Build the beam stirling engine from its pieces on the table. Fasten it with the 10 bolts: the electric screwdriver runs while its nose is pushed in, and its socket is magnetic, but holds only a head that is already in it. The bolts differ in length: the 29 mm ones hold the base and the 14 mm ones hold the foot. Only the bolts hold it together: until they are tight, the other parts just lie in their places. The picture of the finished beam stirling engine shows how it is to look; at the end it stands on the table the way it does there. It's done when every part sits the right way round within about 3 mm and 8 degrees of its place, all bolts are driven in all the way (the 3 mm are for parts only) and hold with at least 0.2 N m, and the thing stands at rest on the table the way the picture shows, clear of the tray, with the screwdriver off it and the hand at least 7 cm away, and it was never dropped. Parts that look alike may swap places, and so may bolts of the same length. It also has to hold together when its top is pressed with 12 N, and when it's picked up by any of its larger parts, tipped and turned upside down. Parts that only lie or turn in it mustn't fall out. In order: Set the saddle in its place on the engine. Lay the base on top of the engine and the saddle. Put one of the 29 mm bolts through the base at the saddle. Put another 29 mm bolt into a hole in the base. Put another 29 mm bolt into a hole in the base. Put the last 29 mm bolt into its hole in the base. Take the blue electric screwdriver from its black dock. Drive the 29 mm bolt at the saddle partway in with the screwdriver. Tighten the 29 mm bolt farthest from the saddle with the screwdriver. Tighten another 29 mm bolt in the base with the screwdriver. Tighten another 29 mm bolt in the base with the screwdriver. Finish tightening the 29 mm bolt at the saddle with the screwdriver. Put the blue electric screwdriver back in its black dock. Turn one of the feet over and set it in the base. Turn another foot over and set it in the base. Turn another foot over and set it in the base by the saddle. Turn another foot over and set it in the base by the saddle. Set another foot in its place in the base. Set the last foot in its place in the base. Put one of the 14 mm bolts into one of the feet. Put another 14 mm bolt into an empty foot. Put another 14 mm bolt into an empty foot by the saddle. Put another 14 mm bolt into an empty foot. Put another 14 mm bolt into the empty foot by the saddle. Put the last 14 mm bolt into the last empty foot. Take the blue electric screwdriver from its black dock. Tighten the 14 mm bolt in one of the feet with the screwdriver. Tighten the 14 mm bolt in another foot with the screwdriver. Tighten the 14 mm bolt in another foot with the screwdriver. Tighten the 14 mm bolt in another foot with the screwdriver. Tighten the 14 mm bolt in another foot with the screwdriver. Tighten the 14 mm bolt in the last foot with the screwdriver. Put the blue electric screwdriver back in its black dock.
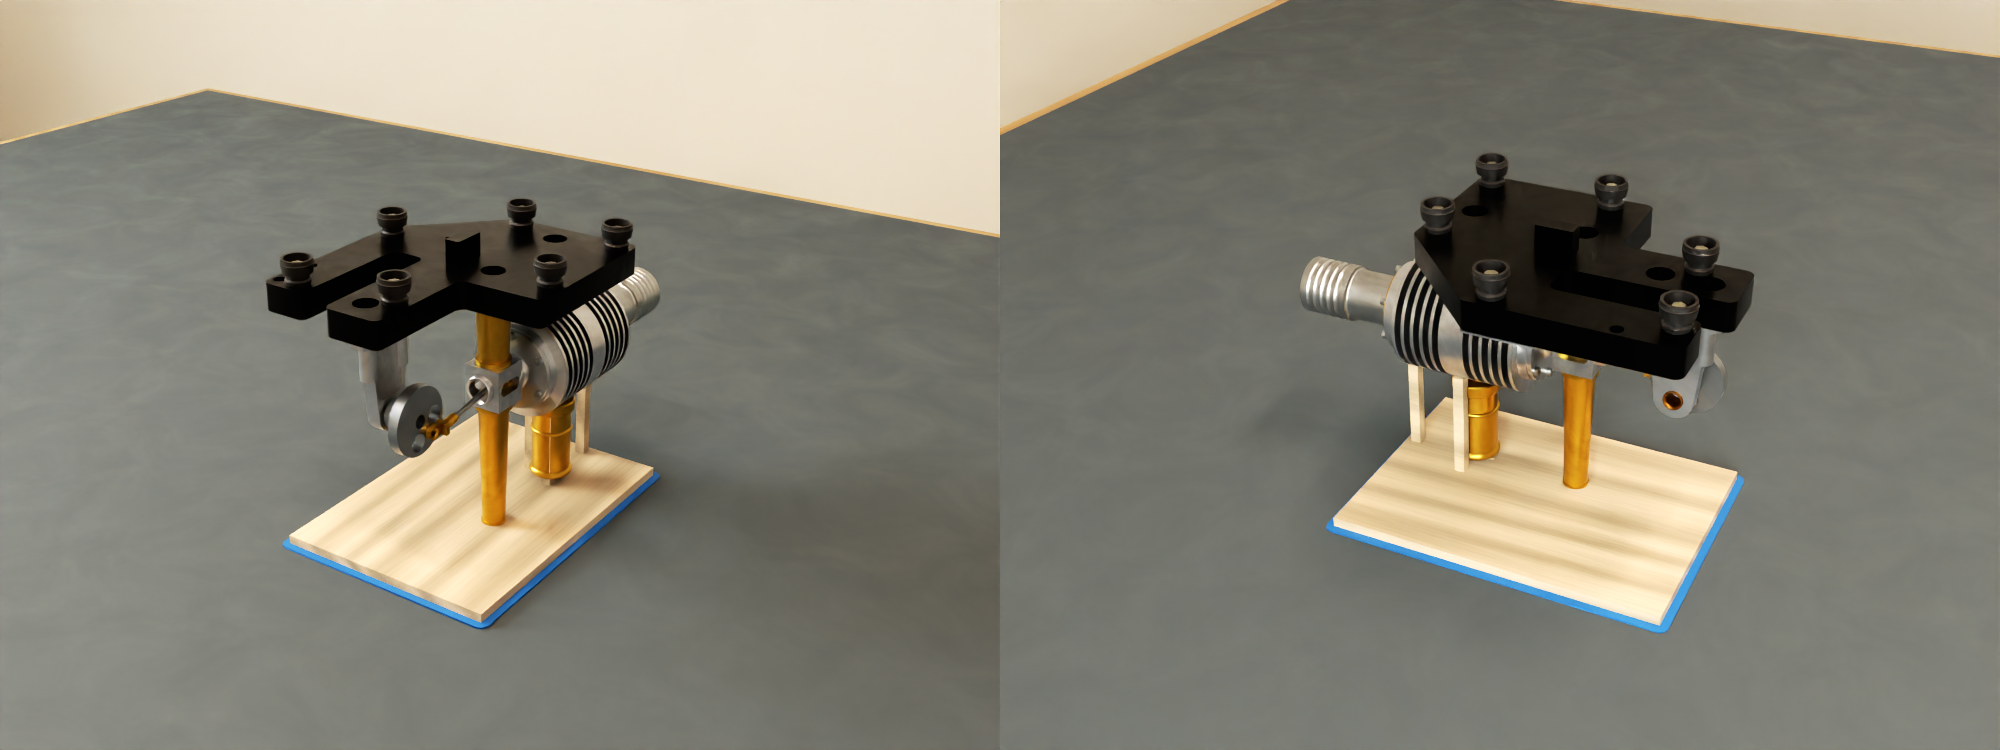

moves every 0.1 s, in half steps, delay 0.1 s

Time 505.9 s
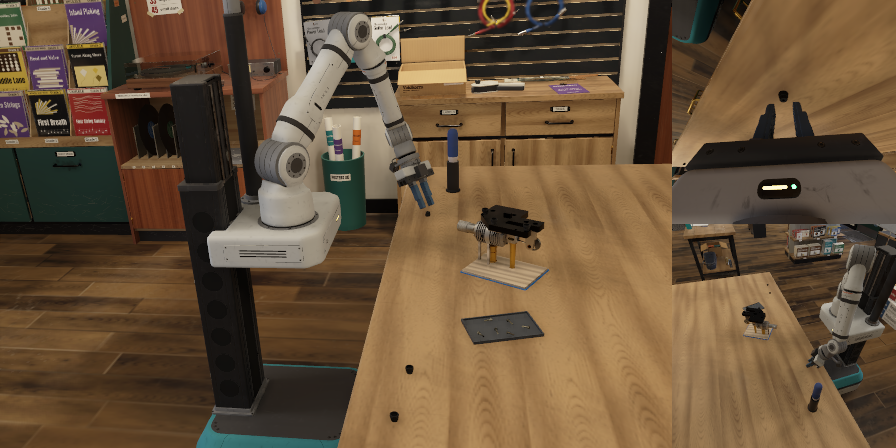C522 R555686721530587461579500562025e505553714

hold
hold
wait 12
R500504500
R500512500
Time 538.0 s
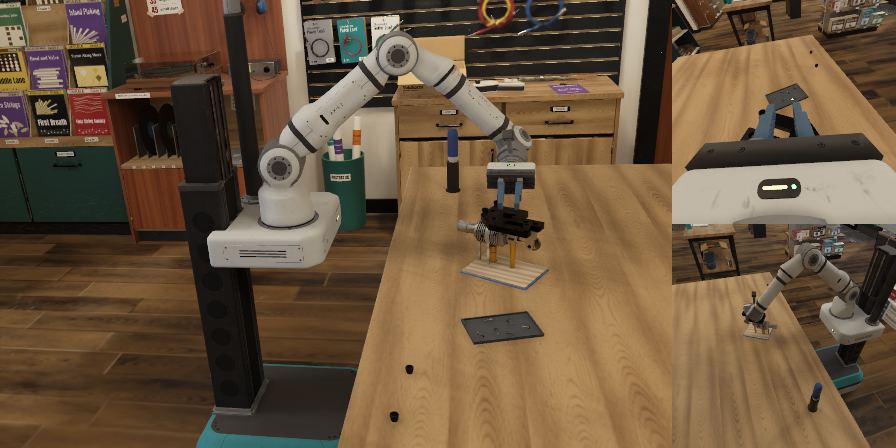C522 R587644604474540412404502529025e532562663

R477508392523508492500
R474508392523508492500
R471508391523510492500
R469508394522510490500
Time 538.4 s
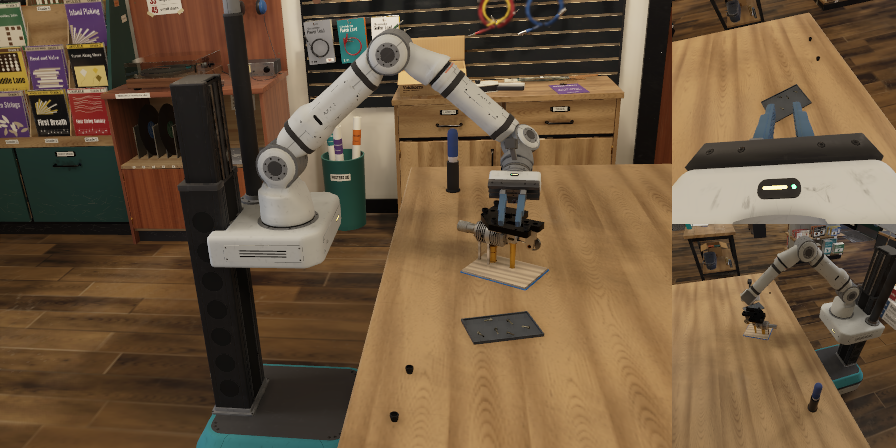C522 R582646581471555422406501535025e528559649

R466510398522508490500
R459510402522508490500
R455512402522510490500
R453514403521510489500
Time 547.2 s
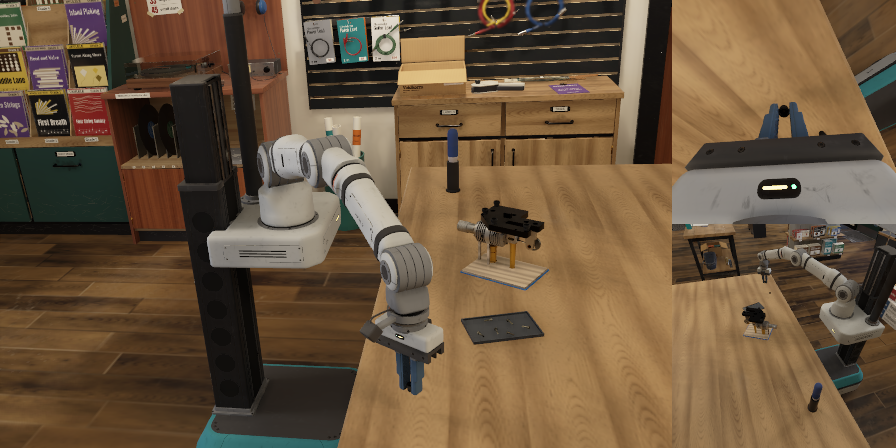C522 R521680491500600499427500568015e489599577

R579452560
R581454568
R580458573
R578462574
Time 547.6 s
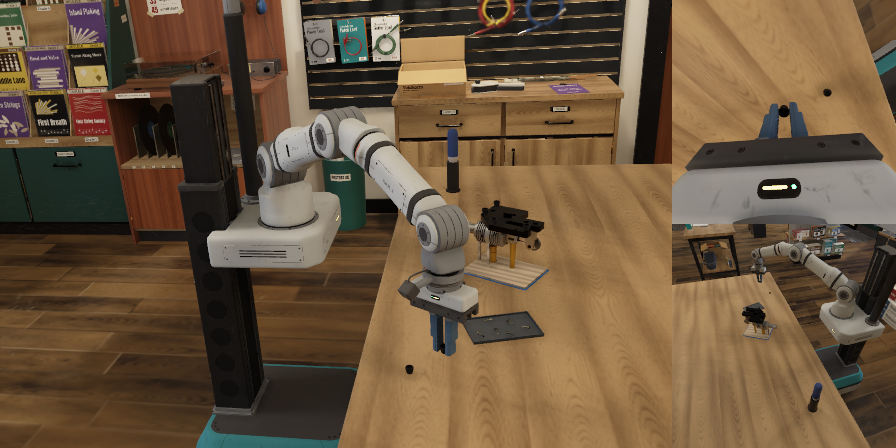C522 R537669503500600499427500568015e497587585

R576466575
R576468575
R574468576
R573470577
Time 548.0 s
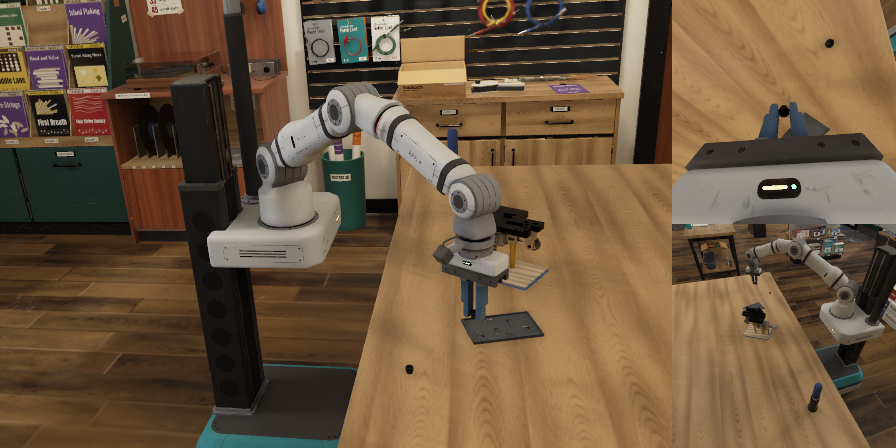C522 R553662519500600499427500568015e504578594

R570470581
R569472583
R568474586
R568476589
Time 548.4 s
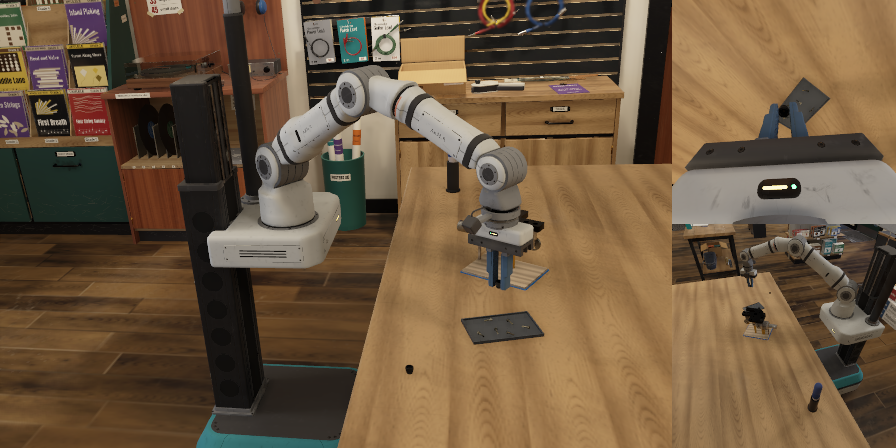C522 R568656535500600499427500568015e510571604

R563476593
R557476594
R553476596
R552478597
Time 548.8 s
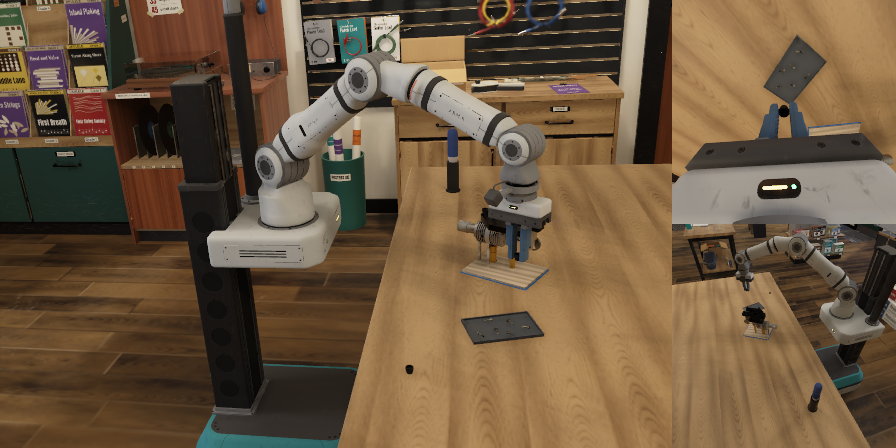C522 R581651554500600499427500568015e515565614

R551478600
R548482599
R545486601
R543492602
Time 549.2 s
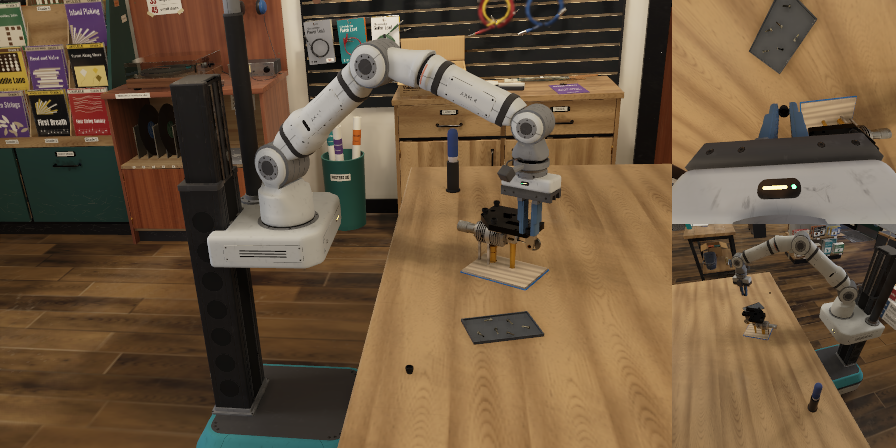C522 R591647575500600499427500568015e518561625

R538498602
R533508600
R526516591
R522518579
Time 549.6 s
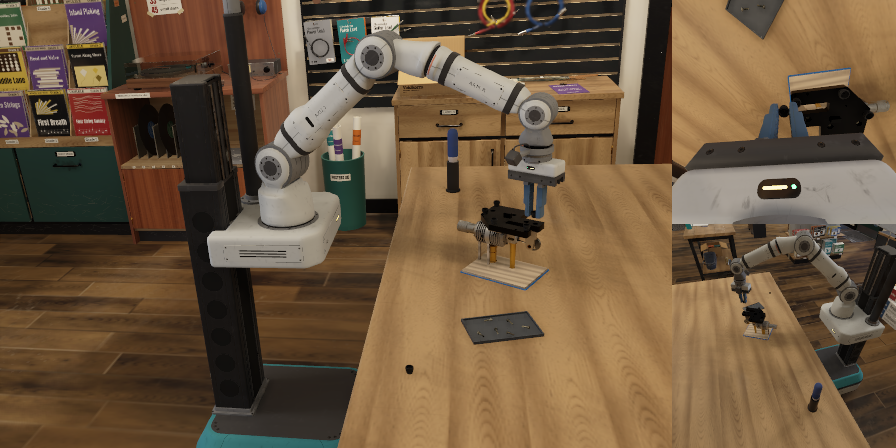C522 R599647596500600499427500568015e521558635

R516522560
R510524540
R504524520
R503518505
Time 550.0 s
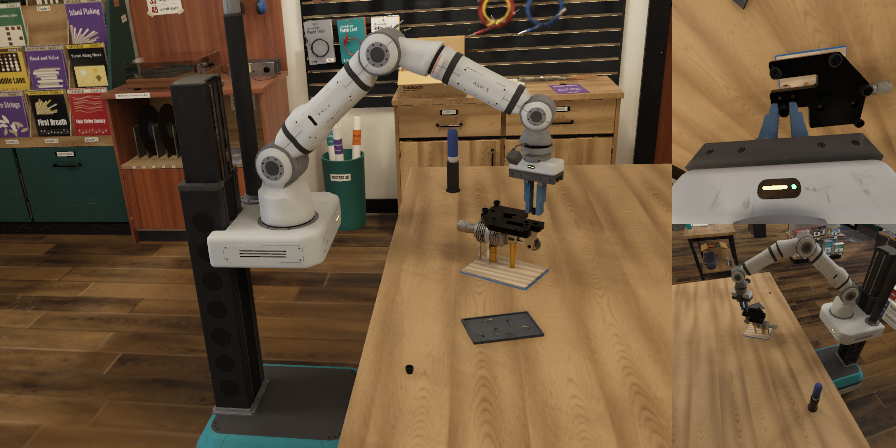C522 R603651609500600500427500568015e523557640

R502510499
hold
hold
hold
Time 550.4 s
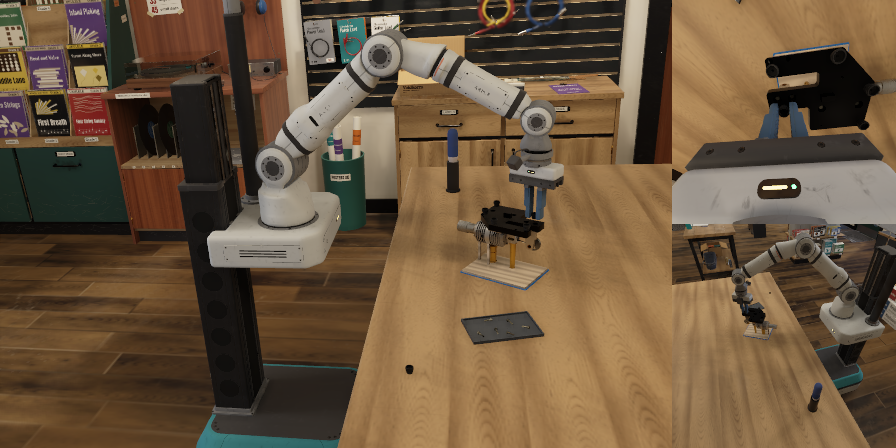C522 R603654609500600500427500568015e524558640

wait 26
R500502500
R500504500
R499506498
R499506498
R499506498
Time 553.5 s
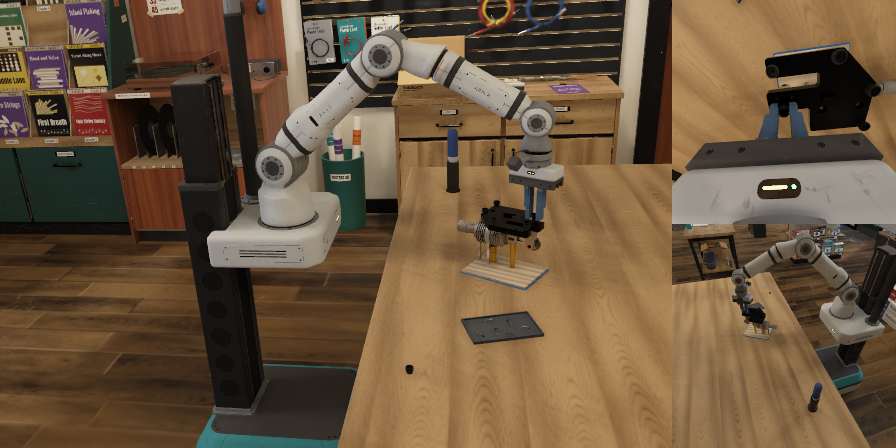C522 R603655609500600500427500568015e524559640

R498506501
R498506501
R500506500
R499506498
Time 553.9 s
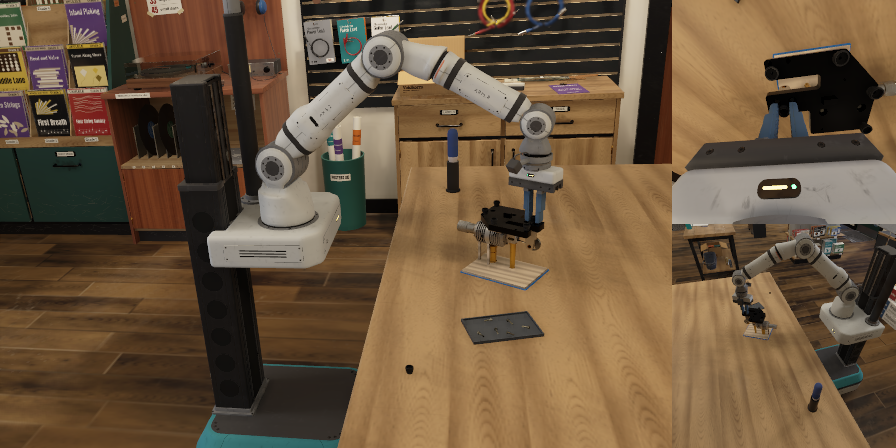C522 R603656609500600500427500568015e525559640

hold
hold
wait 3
R499506498500500500514
R499506498500500500509
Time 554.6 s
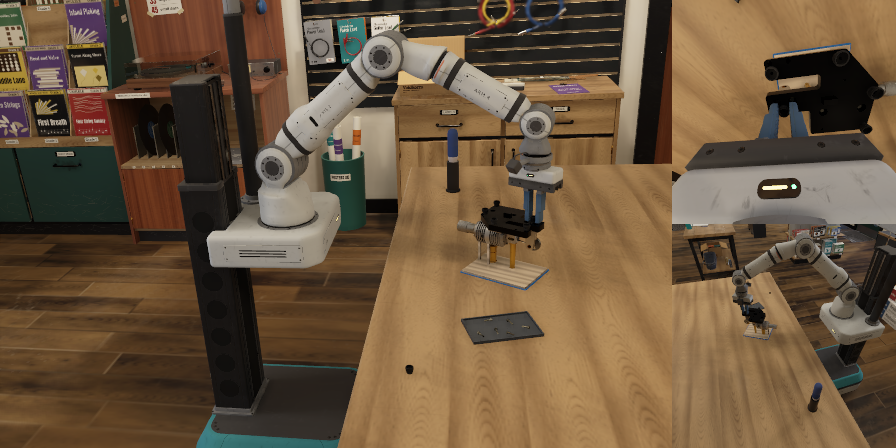C522 R603656609500600500427500568015e525559640

hold
hold
hold
hold
